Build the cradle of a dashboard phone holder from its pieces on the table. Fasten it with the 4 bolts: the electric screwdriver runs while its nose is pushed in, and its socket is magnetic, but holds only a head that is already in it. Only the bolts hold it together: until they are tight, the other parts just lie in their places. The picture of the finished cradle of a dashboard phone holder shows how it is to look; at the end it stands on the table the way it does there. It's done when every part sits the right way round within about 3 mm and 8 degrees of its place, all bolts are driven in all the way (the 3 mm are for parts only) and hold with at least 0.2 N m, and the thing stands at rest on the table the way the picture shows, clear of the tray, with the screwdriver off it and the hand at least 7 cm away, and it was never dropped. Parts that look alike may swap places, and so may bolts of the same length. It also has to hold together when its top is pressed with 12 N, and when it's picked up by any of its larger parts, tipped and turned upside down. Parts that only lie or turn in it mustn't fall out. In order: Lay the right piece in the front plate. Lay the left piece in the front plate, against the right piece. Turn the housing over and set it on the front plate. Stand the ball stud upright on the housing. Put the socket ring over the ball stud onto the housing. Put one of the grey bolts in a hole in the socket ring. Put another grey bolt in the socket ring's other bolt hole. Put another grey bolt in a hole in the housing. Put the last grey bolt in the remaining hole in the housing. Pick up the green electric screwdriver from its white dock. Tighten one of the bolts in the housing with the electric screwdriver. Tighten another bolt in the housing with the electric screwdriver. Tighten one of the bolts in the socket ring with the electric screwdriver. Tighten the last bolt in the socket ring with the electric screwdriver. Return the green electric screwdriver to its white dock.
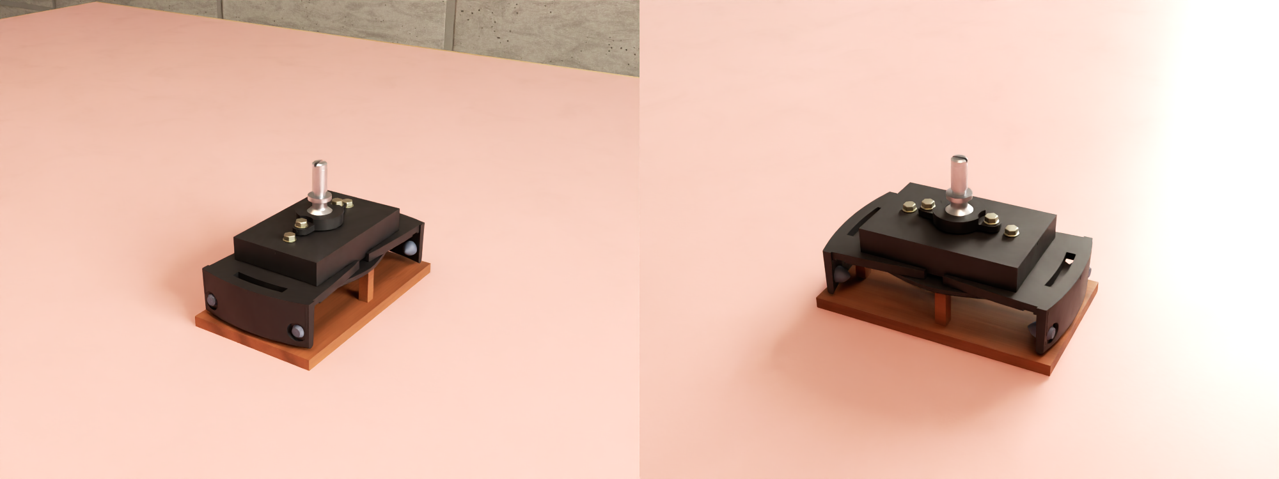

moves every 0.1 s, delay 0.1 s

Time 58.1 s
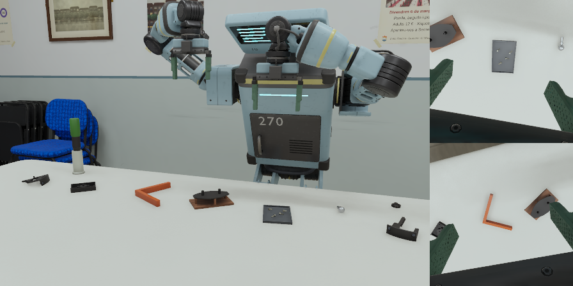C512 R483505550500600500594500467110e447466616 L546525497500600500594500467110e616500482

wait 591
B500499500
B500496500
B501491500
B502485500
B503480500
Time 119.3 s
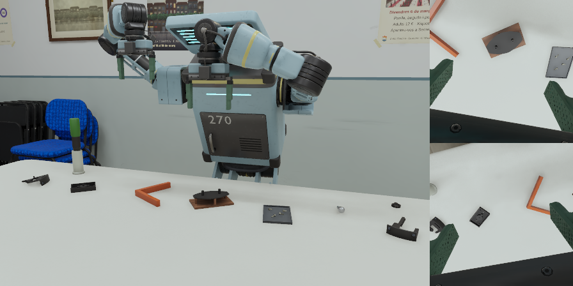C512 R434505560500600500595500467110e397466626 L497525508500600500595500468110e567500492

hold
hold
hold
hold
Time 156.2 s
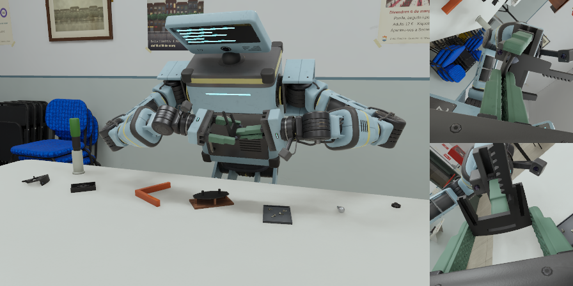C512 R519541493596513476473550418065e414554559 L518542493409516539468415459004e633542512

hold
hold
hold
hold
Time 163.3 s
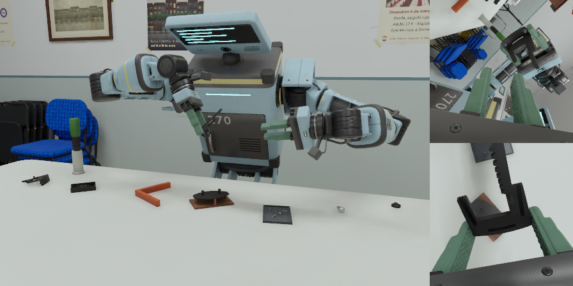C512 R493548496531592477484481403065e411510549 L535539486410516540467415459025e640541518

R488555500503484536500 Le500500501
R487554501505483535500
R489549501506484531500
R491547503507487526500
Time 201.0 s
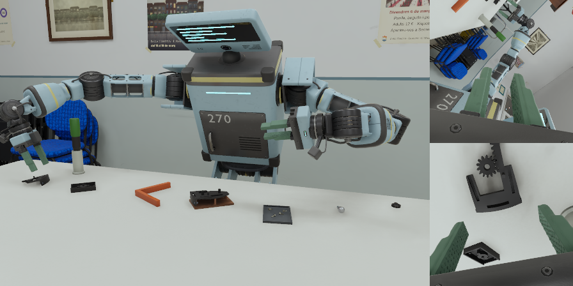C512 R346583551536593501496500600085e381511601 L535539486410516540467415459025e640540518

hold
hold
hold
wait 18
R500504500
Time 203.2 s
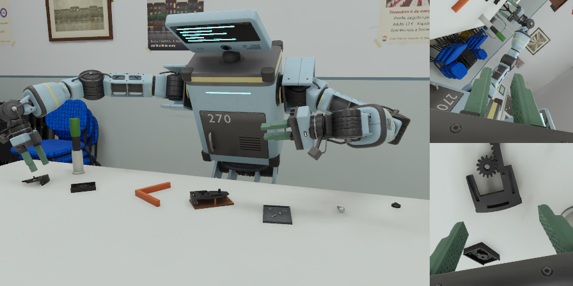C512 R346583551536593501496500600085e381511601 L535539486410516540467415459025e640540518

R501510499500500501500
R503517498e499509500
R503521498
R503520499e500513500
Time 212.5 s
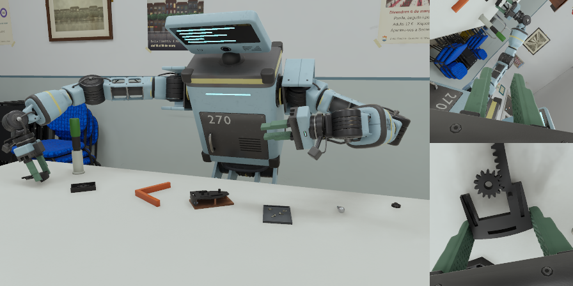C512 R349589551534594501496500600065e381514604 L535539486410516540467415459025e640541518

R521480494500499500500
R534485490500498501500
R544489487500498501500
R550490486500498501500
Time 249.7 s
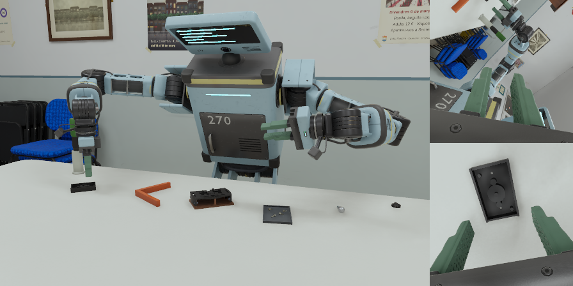C512 R395585536500600500467500594070e380509608 L535539486410516540467415459025e640541518

R504522500500500501500
R503521501
R501517501
R500513500
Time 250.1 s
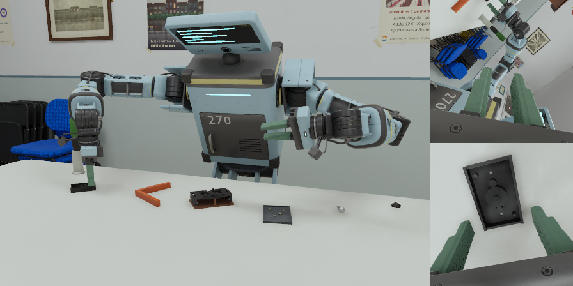C512 R396593536499600500467500594070e380511606 L535539486410516540467415459025e640541518

R500508500
R500503499500500500500
R500501500
hold
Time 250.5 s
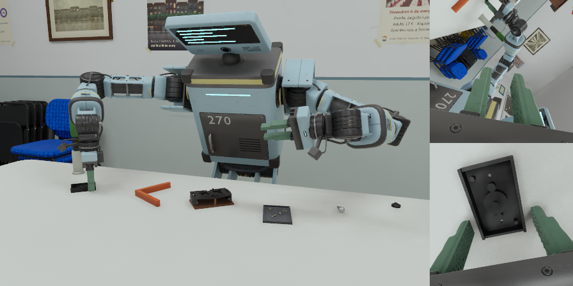C512 R396596536499600500467499594070e380512605 L535539486410516540467415459025e640541518

hold
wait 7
R500500500500500500465
hold
hold
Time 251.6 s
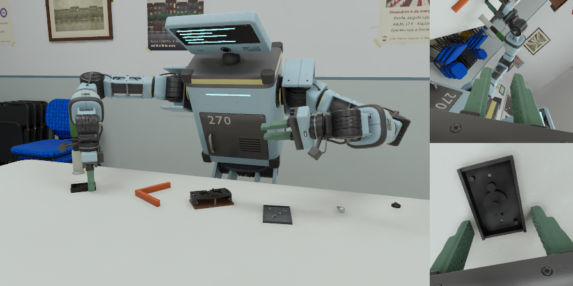C512 R396596536499600500467499594056e380512605 L535539486410516540467415459025e640541518

hold
hold
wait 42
L500500500500500500540
R500498500 L496500501499500501540
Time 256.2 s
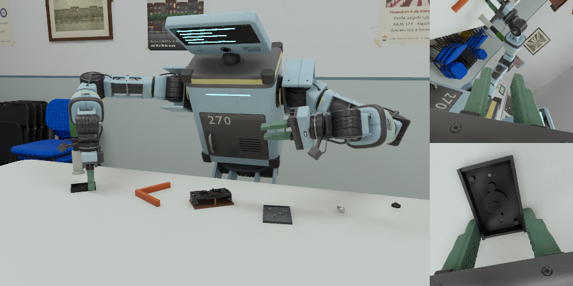C512 R396596536499600500467499594050e380512605 L535539486410516540467415459028e640541518

R501494500 L491501502498500502540
R501489500 L480501505496500503527
R501483500 L469501509493500505500
R504478499500499498500 L458501512491499507500e480515490
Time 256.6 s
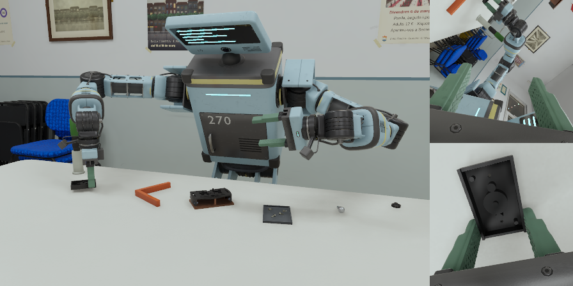C512 R396591536499600500467499594050e380511607 L527539489409513539472411465070e636545516

R511473497498496494500 L451501514489499509500
R522471493494492487500 L448500515488499509500e470518486
R535472489491488480500 L448500517488498509500
R545472486488485475500 L449500516488498509500e467516488
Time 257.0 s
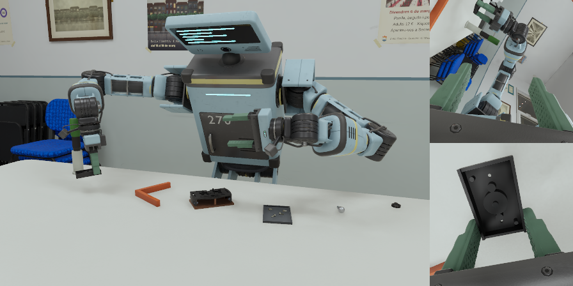C512 R409577532523597491455518588050e380510610 L502540497407506536487402483070e623553510

R552470486484483472500 L452502514489498508500
R553470486481483471500 L454502513490498507500
R551470486480484471500 L456501513491498507500e465510492
R551470485478486472500 L462500512493498505500
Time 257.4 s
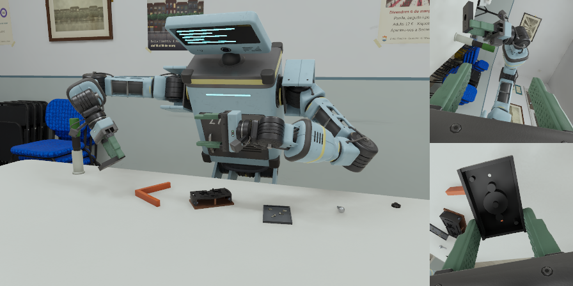C512 R429566527559578479451555567050e380512612 L484540502406501533497400496070e607559506

R553468483475488472500 L470501510496499502500
R555466482473489472500 L479502507498500501500
R553466483472491473500 L488501503
R548469485474494475500 L495501501
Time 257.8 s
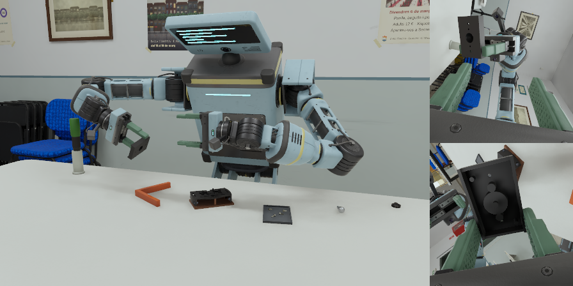C512 R452551519588536469473591530050e380518608 L474541505406500533500400500070e598561504

R542473487476496477500e503522481 L498500500
R531480491481498482500
R520487494487499488500 L500500500
R511493497493500494500
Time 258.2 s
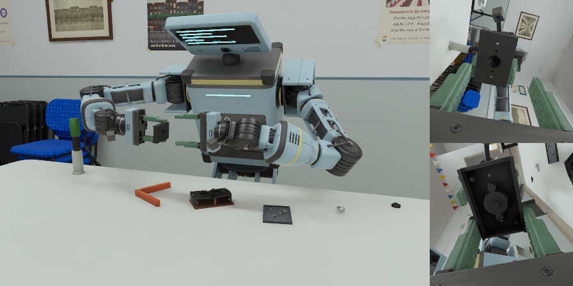C512 R466542515595502467498600502050e382527601 L473540505406500533500400500070e598561504

hold
R501500500500500499500
hold
R500500500
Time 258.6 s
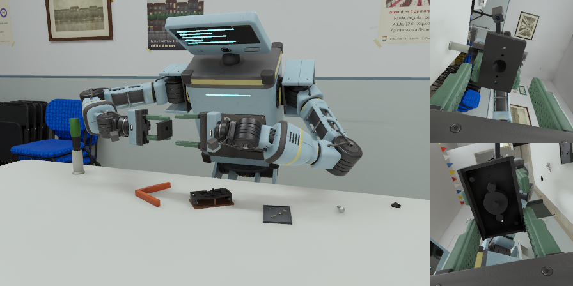C512 R467541514594500467500600500050e382528601 L473541505406501533500400500070e598561504

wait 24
L498501501500499500500
L494501502
L490501504
L486502505500499500500e490497498
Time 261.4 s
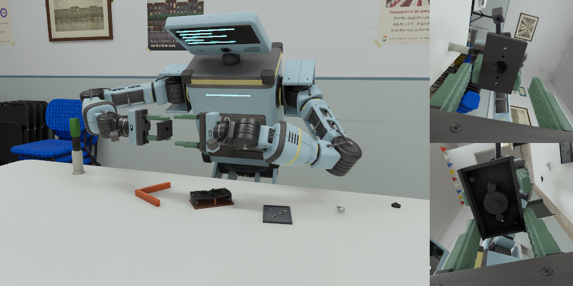C512 R467541514594500467500600500050e382528601 L471541506405500532500400500070e596561504

L484501505
L485500504
L489501503
L492500502
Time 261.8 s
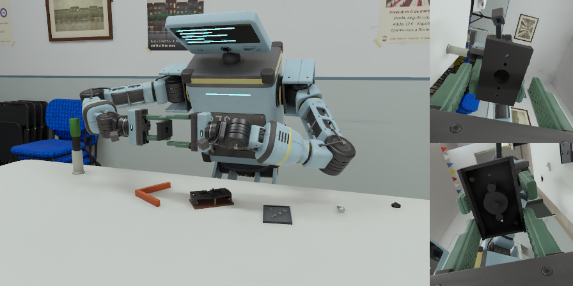C512 R467541514594500467500600500050e382528601 L465541508405500531500400500070e591560503

L496501501
hold
L500500500
hold
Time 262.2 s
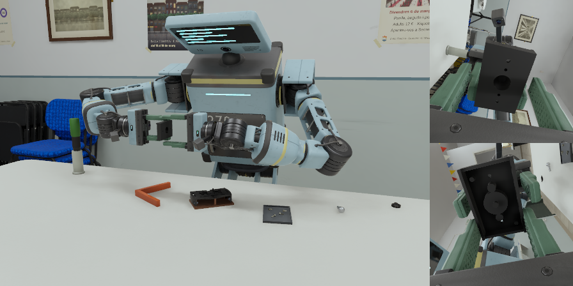C512 R467541514594500467500600500050e382528601 L463541509405500531500400500070e590560503

hold
L500500500500500501466
hold
hold
hold
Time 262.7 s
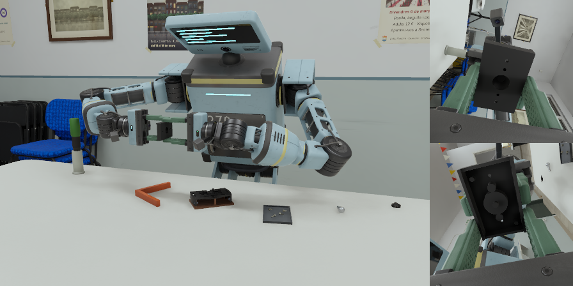C512 R467541514594500467500600500050e382528601 L463541509405499531501400500051e590561503

hold
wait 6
R500499500500500500520
hold
hold
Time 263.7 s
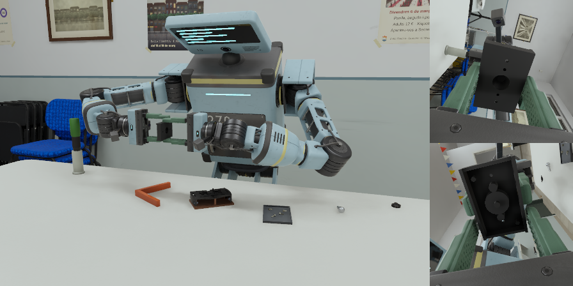C512 R467541514594500467500600500071e382527601 L463541509405500531500400500051e590561503

hold
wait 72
R499500501
R496500502 L501500500
R492500503 L503500500
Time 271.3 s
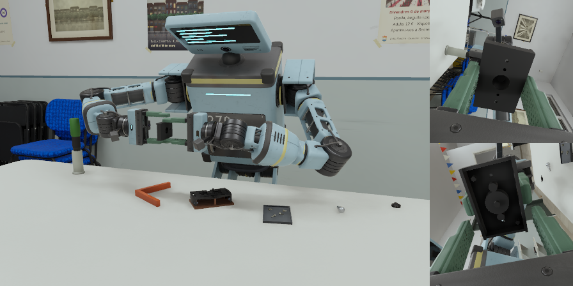C512 R467541515594500467500600500070e382527601 L463541509405500531501400500051e590561503

R486500505 L506500498500500499500e507496497
R483500508 L509501497499500498500
R484499506 L512506497494500495500
R490499503 L514512496488501490500
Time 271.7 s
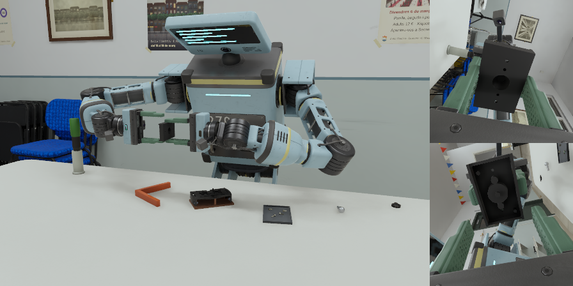C512 R461541517594500467500600500070e381526606 L467542508405503531498400502051e594558502

R500500499 L515519495481503484500
R509501496 L517524495475505479500e510455482
R512500496 L520527494473507475500
R511499498 L523528494473509473500
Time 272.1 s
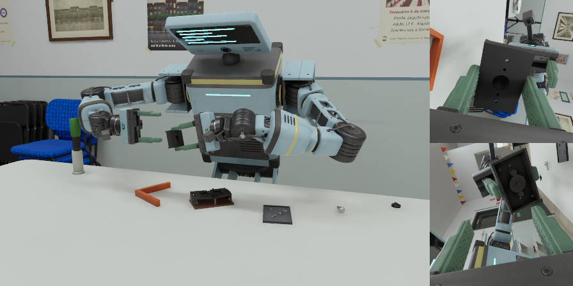C512 R462541517595500467500600500070e381527604 L474551506412536530474410534051e598541495

R506499499 L524527496474511473500
R502500500 L524526497475513474500e486464491
L524525496477515473500
L524525494478517471500
